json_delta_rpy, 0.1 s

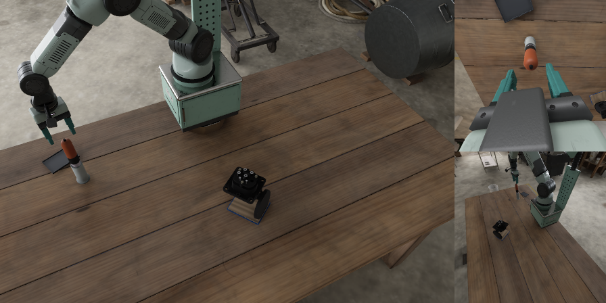R 106 -524 245, 0 0 -100, -21 98 0, 60. Camera 1028 -410 1113, -57 29 -77, 44 90 2

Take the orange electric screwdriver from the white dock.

{"arm": {"position": {"x": 0.0, "y": 0.0, "z": -0.5}}}
